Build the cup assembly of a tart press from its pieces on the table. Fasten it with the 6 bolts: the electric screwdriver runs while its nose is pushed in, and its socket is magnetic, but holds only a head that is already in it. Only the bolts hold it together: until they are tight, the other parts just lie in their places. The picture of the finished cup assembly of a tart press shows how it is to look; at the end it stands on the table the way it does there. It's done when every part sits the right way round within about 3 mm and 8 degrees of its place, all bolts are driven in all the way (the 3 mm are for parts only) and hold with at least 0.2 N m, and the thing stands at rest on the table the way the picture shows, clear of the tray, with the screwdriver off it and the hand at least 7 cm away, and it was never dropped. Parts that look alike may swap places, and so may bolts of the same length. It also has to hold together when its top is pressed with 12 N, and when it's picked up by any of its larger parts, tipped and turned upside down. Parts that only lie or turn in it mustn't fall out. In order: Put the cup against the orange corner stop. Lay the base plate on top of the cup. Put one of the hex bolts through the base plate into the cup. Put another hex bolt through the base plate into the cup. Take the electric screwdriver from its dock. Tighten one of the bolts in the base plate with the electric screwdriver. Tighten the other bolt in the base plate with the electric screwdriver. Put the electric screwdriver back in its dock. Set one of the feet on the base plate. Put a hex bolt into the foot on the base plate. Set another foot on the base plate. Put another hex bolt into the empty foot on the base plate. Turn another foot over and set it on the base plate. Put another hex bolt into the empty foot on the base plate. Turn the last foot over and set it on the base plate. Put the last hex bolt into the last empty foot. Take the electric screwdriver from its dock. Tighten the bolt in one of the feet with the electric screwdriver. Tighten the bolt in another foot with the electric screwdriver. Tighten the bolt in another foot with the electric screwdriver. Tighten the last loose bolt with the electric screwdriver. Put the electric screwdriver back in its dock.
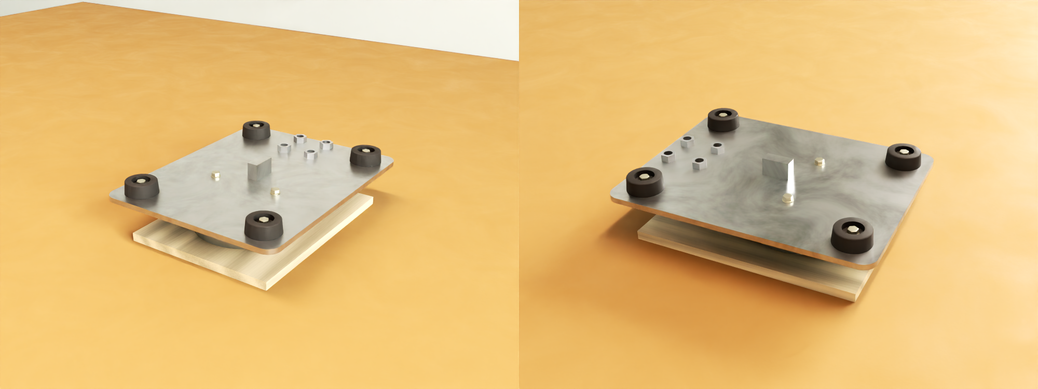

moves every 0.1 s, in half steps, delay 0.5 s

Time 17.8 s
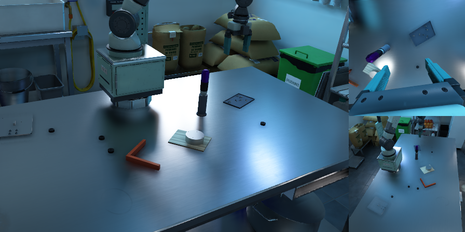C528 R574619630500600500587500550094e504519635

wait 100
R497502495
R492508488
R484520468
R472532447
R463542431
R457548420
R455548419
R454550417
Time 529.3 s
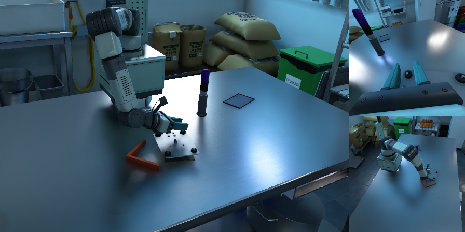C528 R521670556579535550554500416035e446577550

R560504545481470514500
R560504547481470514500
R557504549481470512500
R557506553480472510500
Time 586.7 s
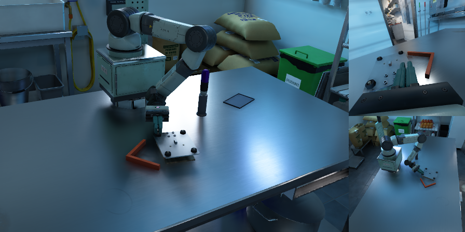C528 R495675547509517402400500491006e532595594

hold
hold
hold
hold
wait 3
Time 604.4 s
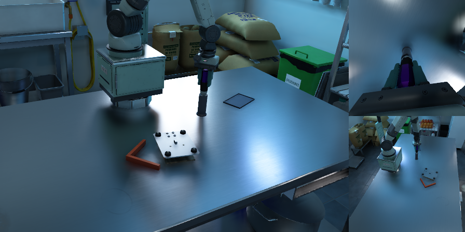C528 R542653616501600500408501538032e502523609

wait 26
R498498500
R498492500
R498482500
R500460500
R502436500
R500424500
R500422500
R502424500
R502428498
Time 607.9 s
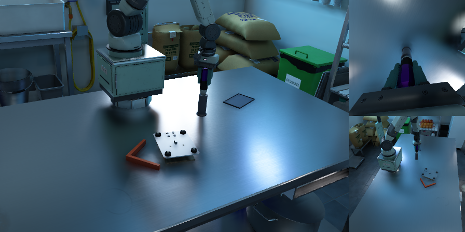C528 R541650616500600500408500538032e500523609

R500444498
R499466494500502500500
R492486480500508500500
R481502461500514500500
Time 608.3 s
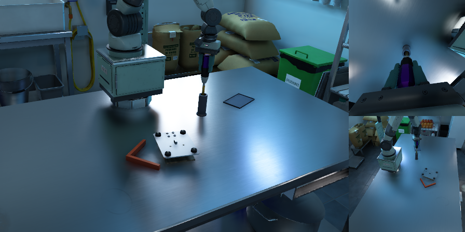C528 R541634616500600500408500538032e489515611

R472514437500522500500
R464518417500528500500
R458520408500532500500
R454520405500534500500
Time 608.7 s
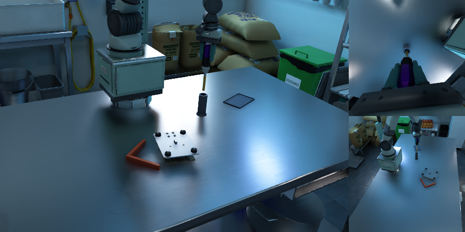C528 R541624615500600500408500539032e481511615

R456520405500534500500
R456520407498534500500
R454520405498534502500
R458520408500534500500
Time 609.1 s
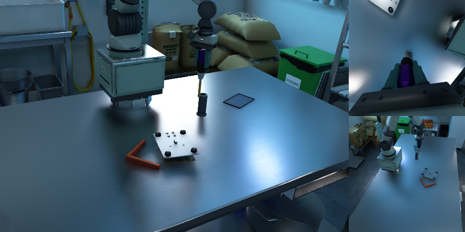C528 R534627600500600500417500555032e478511612

R462518417500530500500
R469514432500524500500
R479508455498516500500
R488504477498510500500
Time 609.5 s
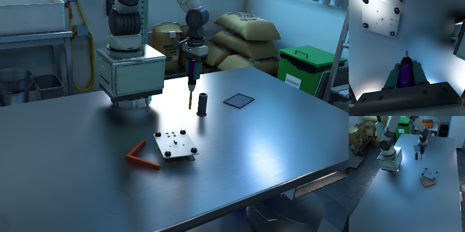C528 R524632579500600500434500575032e475513604

R496500491
hold
hold
hold
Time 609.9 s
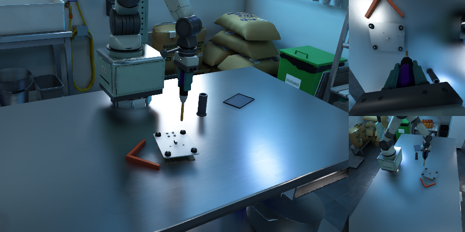C528 R516636562500600500451500587032e473517595

hold
hold
hold
hold
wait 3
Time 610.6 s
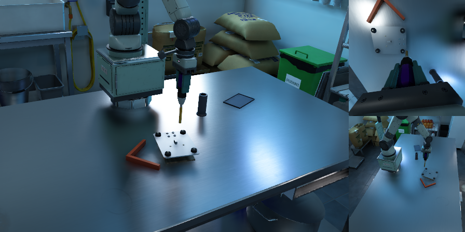C528 R516637561500600499453501588032e473517594

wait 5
R503500495
R509504486
R513510478
R513514478
R507514485
R502508492
R500504498
hold
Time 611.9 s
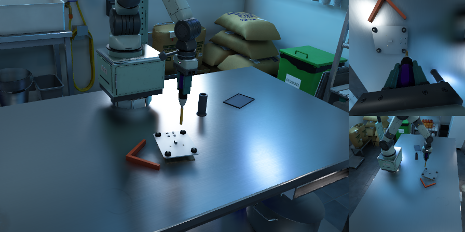C528 R517638558500600499453501588032e473518593

R500498500
hold
hold
hold
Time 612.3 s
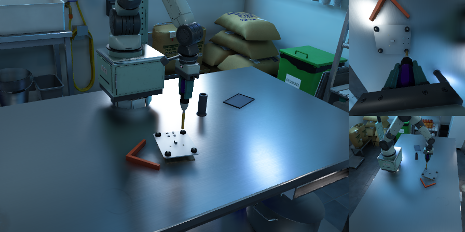C528 R518641556500600499453501588032e475521589

R500498500502500500500
hold
hold
hold
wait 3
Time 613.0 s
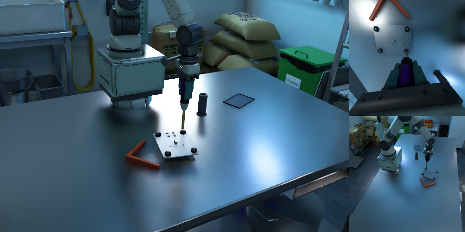C528 R518641556500600500453500588032e475521589

hold
R500500500
R500502500
R500502500
R500502500
R500502500
R500502500
R500502500
hold
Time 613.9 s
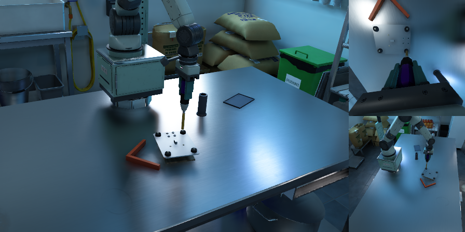C528 R518641556500600500453500588032e475522589

R500502502
R500502502500500500500
hold
hold
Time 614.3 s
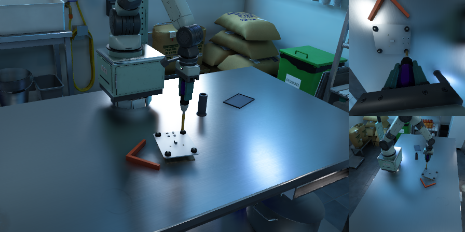C528 R518642556500600500453500588032e476522588

hold
hold
hold
hold
